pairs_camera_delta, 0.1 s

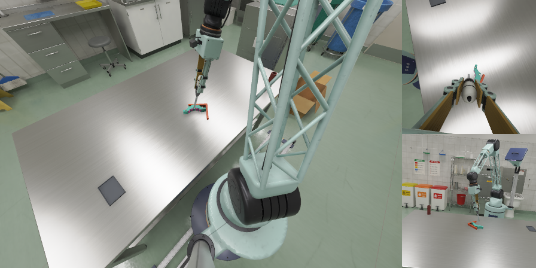R -10 -260 733, -20 65 73, -35 -74 57, 34. Base. Head -30 56. Camera 666, 0 -56 -83

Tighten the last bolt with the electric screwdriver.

position x=+4 y=-3 z=-2 rotation rx=+2.5 ry=-3.9 rz=-7.6 grip=-34 | base forward=+0 left=+0 turn_left=+0.0
